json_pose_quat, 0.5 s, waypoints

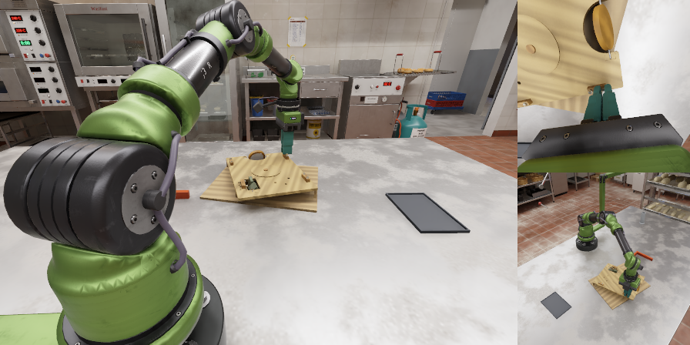R 534 -230 58, 0 0 -100, 99 16 0, 6. Camera -174 -122 314, 90 -2 -43, -3 -100 -1
{"arm": {"position": [0.534, -0.230, 0.058], "rotation": [0.001, 0.647, 0.763, 0.000], "gripper": 0.006}}

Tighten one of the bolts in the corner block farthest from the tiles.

{"arm": {"position": [0.530, -0.229, 0.058], "rotation": [0.001, 0.781, 0.624, 0.000], "gripper": 0.011}}
